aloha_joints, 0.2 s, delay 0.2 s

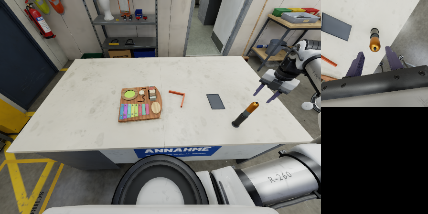R joints 85 104 -94 66 -76 91 31, 637 -494 262, 0 -1 -100, -76 -65 0, 51. Torso joints 658. Base. Head 0 52. Camera 245 0 683, 62 0 -79, 0 -100 0
[1.479, 1.818, -1.645, 1.159, -1.318, 1.596, 0.542, 0.46, 0.658, 0.000, 0.000, 0.000, -0.001, 0.907]

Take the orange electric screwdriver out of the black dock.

[1.502, 1.770, -1.681, 1.232, -1.353, 1.537, 0.582, 0.46, 0.658, 0.000, 0.000, 0.000, -0.002, 0.907]
